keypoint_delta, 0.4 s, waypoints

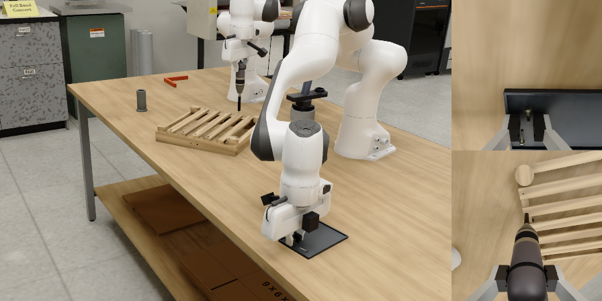R 65 422 1826, 1 100 -1, -57 0 -82, 35. L 180 639 1006, 0 100 0, 75 0 66, 13. Camera 658, 1 38 92, 100 -3 0

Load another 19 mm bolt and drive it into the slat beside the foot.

R500499500480499471519500529 L499501500505500503498501498
